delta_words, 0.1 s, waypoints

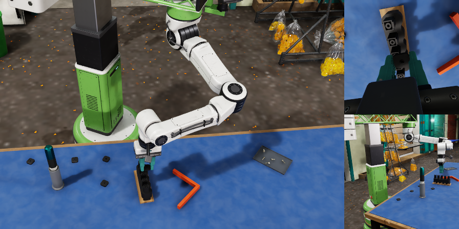R -44 1159 940, -3 100 -6, 97 4 24, 27. Base. Camera 1275, 3 68 73, 100 -5 0

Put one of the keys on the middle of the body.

R left 10 down 12 near 6 tipaway 0 close 9 B500499500
